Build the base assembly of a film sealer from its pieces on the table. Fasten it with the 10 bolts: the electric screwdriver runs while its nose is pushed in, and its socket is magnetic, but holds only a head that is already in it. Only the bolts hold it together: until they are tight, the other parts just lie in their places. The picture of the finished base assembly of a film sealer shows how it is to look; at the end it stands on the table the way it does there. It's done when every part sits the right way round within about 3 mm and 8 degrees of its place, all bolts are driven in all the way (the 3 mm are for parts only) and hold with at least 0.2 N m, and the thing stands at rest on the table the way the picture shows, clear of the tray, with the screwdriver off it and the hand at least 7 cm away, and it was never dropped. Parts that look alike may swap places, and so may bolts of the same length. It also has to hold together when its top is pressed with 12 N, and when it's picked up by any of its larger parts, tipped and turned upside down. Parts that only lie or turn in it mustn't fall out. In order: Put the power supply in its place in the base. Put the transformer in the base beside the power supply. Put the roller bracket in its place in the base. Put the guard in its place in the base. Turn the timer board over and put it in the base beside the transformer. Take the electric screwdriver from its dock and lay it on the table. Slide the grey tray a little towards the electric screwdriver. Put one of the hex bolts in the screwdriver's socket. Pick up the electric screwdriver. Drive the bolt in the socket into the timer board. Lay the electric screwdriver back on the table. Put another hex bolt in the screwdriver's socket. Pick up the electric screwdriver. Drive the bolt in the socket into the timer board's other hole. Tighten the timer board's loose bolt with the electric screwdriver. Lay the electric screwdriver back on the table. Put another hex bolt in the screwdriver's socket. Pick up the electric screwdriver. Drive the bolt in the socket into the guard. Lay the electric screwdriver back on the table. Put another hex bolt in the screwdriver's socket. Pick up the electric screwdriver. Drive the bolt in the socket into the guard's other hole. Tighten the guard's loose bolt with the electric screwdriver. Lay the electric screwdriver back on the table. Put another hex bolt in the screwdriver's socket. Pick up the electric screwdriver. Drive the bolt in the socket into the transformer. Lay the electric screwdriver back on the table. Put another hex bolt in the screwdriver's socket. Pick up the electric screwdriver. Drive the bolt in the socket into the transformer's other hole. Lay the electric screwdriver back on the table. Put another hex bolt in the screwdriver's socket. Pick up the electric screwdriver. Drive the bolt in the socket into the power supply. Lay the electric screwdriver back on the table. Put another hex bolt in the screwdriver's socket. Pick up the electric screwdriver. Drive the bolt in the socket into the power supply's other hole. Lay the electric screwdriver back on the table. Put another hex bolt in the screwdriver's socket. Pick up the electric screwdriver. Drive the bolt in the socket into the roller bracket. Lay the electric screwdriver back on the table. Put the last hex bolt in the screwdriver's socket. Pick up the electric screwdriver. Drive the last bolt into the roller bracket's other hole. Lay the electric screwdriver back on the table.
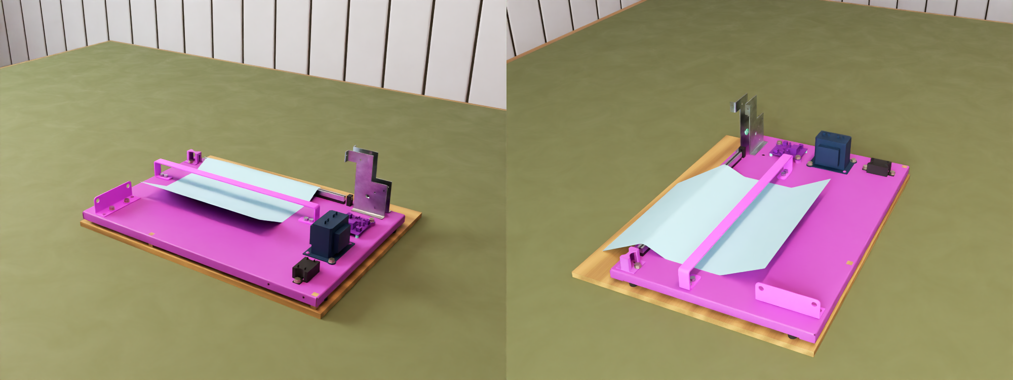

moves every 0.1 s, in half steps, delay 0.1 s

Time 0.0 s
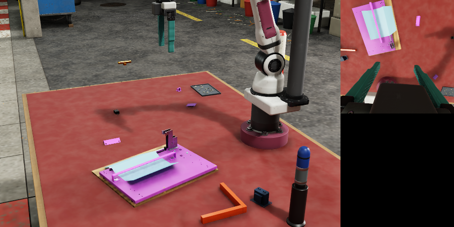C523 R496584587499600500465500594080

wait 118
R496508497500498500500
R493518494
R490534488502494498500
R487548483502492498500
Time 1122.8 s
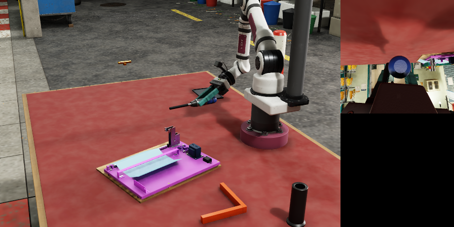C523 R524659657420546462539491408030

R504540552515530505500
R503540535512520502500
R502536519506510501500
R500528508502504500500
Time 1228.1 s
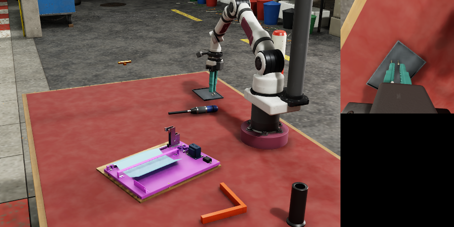C523 R546668719495600494442493419012

R508496491507478493500
R507498493507480495503
R507502495505486497500
R505504497502492498500
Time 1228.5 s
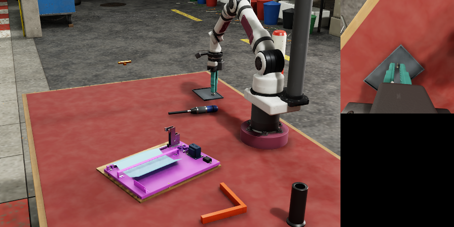C523 R547668718499600499454499411015

R500506498500496498495
R500506500
R500504500
hold
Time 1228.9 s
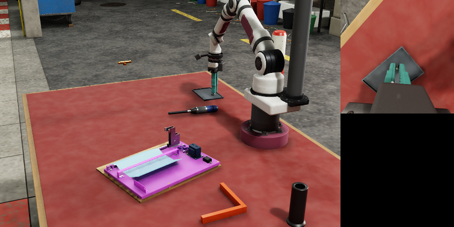C523 R547669717500600500456500410009

hold
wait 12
R500502500500502500500
R500504498500504500500
R500508498500506500500
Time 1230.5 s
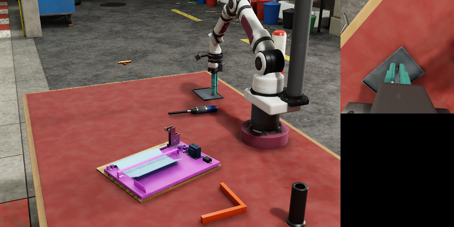C523 R547669717500600500454499411009

R500512498500510500500
R500514498500510500500
R500512500502508500500
R500510500
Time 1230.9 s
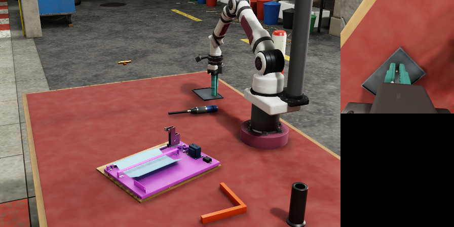C523 R548672717500600500448500414009

R500508498
hold
hold
hold
